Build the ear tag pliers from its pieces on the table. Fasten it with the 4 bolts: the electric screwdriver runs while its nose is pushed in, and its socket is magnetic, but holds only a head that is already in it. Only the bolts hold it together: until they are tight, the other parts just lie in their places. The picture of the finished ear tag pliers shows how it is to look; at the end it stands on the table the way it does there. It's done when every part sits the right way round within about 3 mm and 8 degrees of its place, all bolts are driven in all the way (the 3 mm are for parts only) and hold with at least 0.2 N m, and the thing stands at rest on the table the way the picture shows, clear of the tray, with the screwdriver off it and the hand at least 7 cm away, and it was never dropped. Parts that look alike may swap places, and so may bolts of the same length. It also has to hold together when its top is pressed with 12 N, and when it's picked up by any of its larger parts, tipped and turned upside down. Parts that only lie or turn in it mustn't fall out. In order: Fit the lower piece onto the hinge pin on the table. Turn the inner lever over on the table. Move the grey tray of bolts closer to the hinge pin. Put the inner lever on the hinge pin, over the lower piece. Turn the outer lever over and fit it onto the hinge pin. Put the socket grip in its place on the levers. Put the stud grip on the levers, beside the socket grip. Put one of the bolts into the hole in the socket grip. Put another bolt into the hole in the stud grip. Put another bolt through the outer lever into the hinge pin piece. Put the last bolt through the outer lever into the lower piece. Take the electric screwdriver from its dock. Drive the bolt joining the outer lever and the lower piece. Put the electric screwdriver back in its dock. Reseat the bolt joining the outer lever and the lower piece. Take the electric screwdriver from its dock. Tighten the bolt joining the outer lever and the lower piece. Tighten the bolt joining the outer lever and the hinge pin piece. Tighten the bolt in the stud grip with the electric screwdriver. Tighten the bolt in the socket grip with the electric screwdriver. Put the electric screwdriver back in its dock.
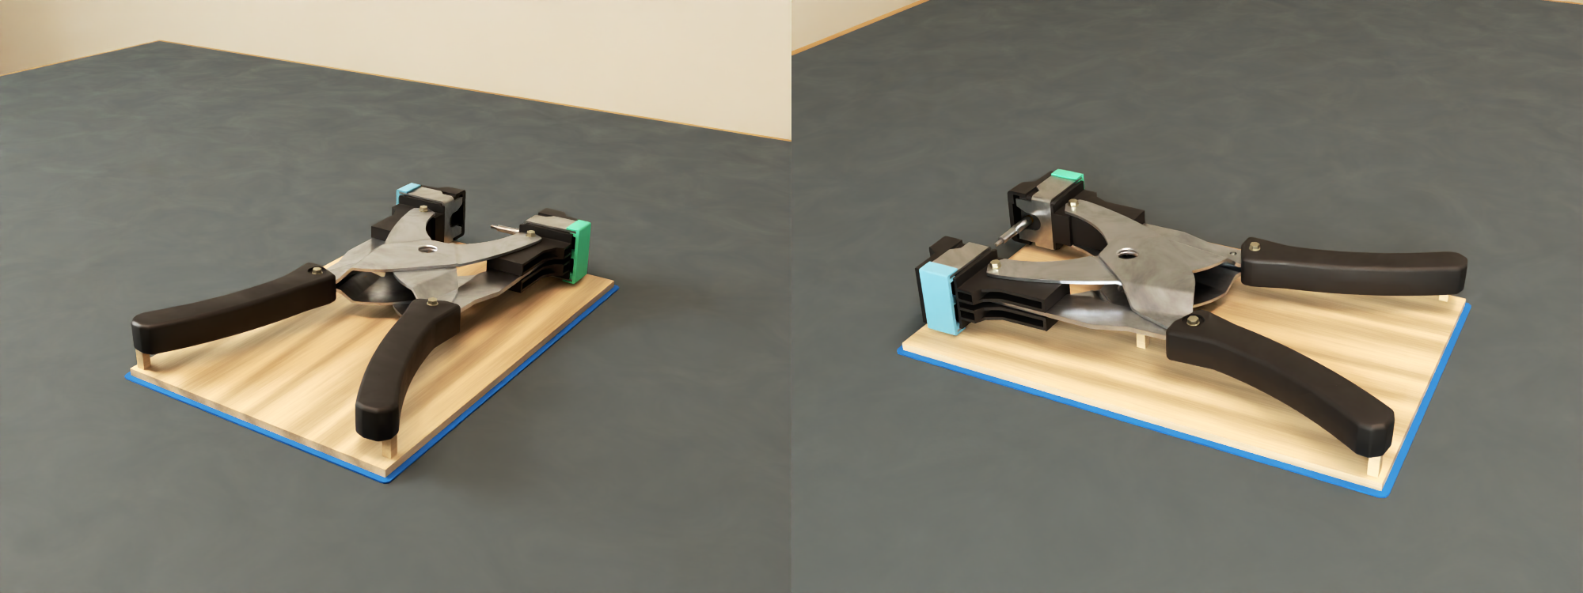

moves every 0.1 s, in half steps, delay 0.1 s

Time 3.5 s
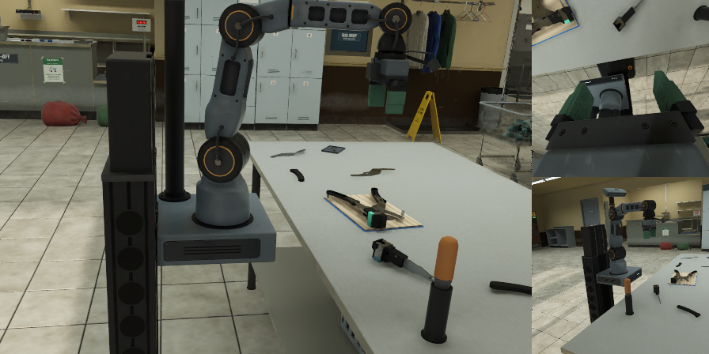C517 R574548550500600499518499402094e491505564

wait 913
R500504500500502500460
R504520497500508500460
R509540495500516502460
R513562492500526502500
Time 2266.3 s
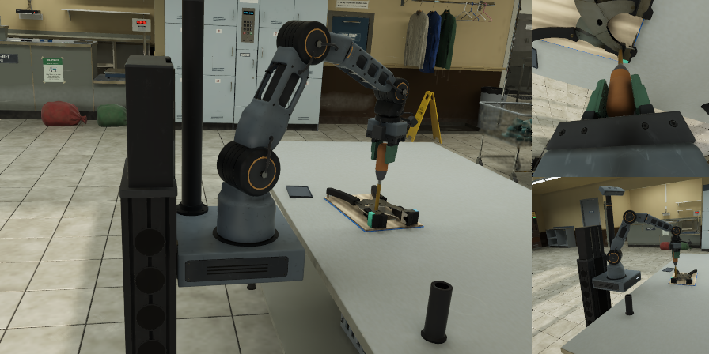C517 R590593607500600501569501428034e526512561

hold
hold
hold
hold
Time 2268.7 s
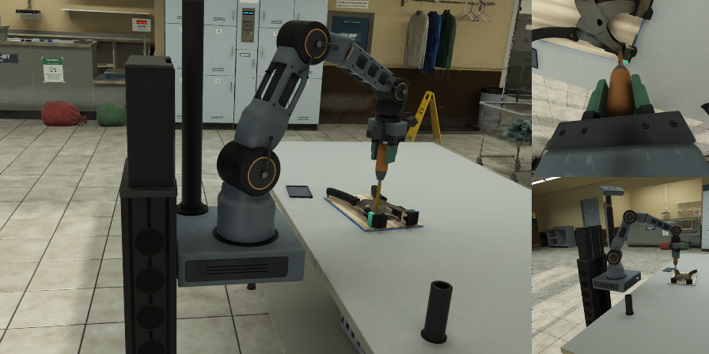C517 R590593607500600501569501428034e526512561

hold
hold
hold
hold
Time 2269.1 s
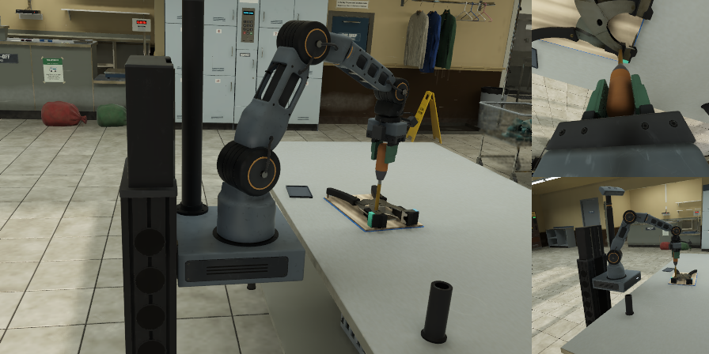C517 R590593607500600501569501428034e526512561

hold
hold
hold
hold
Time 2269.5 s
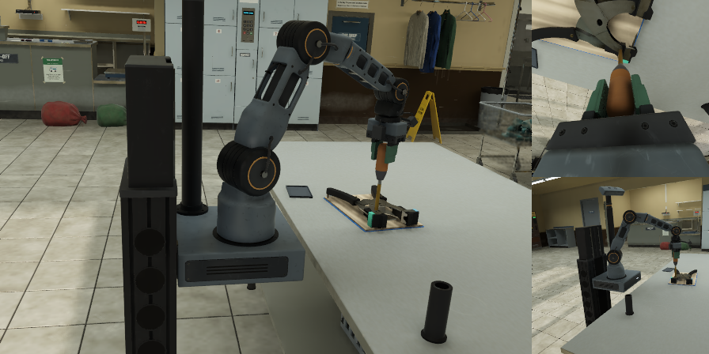C517 R590593607500600501569501428034e526512561

hold
hold
hold
hold
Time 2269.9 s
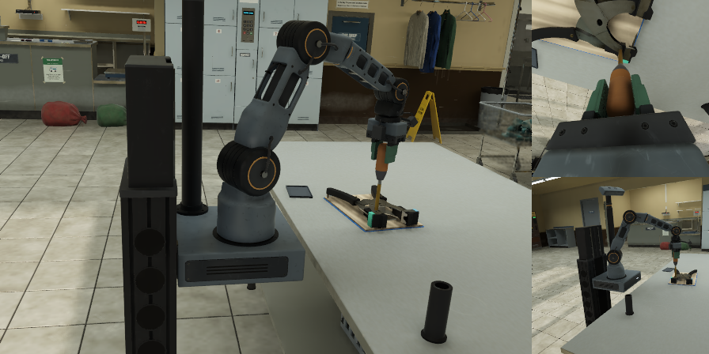C517 R590593607500600501569501428034e526512561

hold
hold
hold
hold
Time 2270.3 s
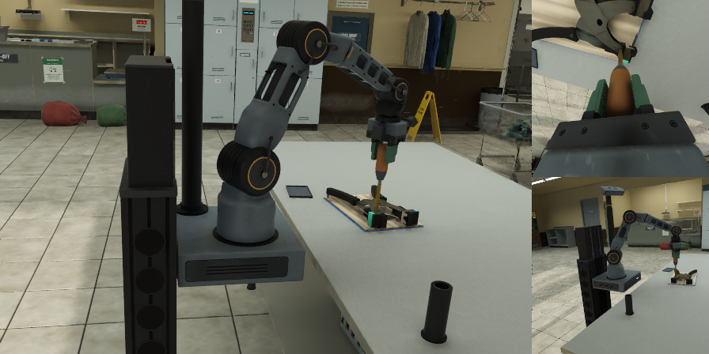C517 R590593607500600501569501428034e526512561

hold
hold
hold
hold
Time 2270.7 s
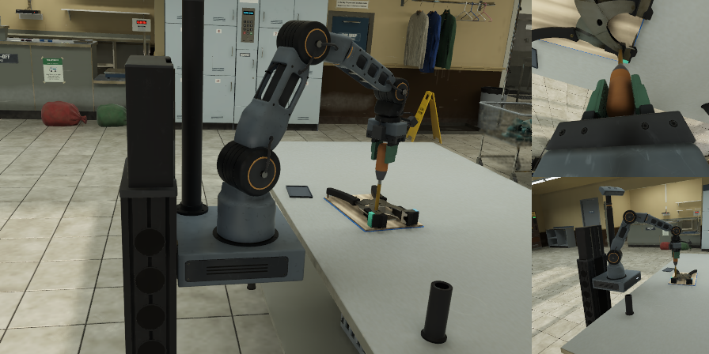C517 R590593607500600501569501428034e526512561

hold
hold
hold
hold
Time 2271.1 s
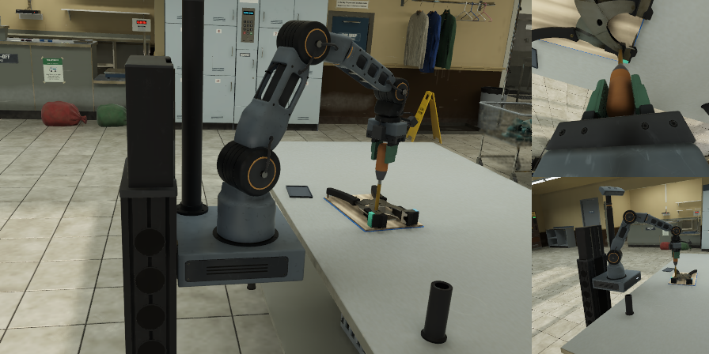C517 R590593607500600501569501428034e526512561

hold
hold
hold
hold
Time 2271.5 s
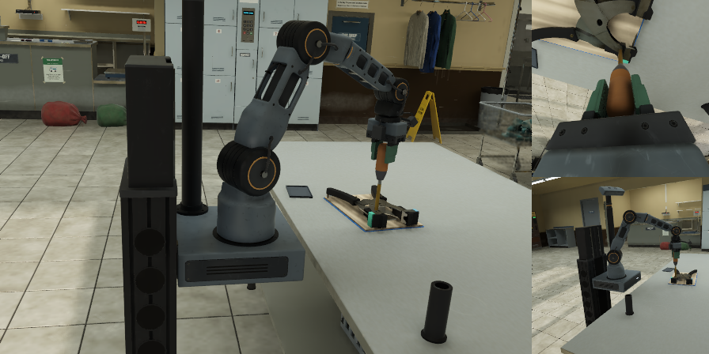C517 R590593607500600501569501428034e526512561

hold
hold
hold
hold
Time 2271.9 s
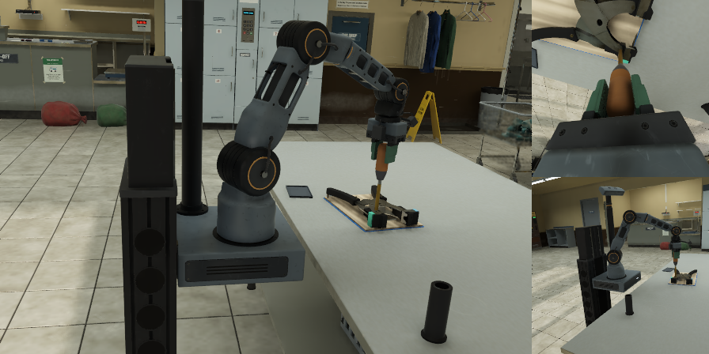C517 R590593607500600501569501428034e526512561

hold
hold
hold
hold
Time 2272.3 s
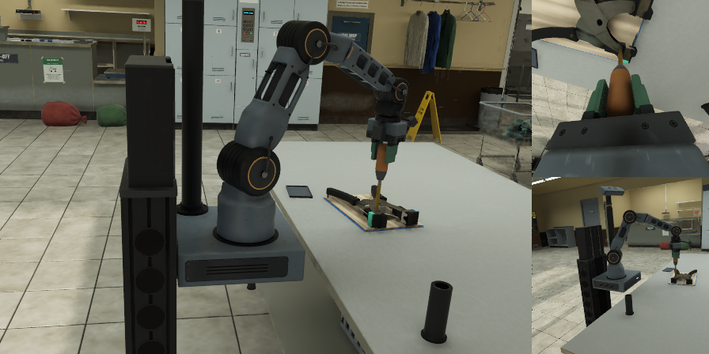C517 R590593607499600501569501428034e526512561

hold
hold
hold
hold
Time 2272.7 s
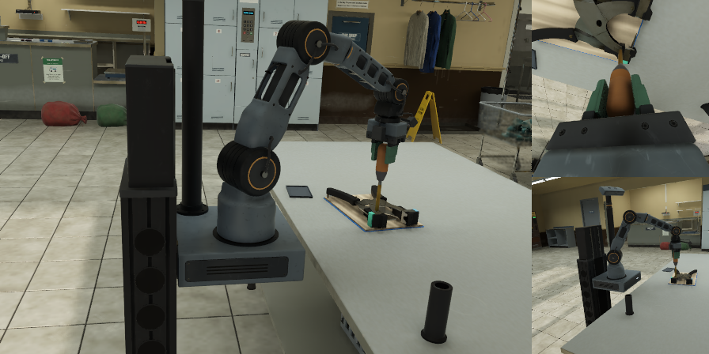C517 R590593607500600500569500428034e526512561

hold
hold
hold
hold
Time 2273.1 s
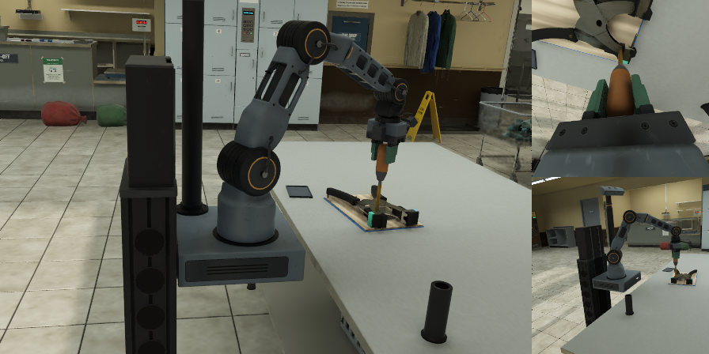C517 R590593607500600500569500428034e526512561

hold
hold
hold
hold
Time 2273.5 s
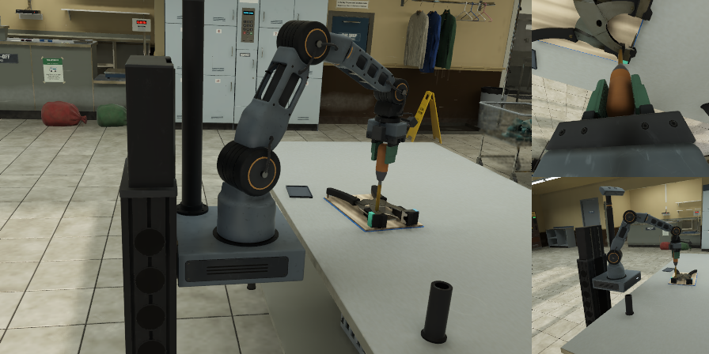C517 R590593607500600500569500428034e526512561

hold
hold
hold
hold
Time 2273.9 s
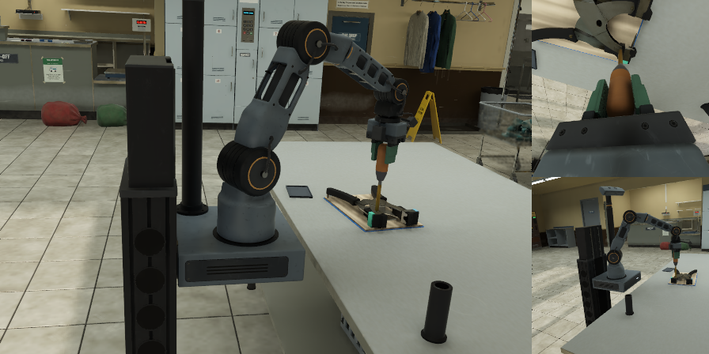C517 R590593607500600500569500428034e526512561

hold
hold
hold
hold
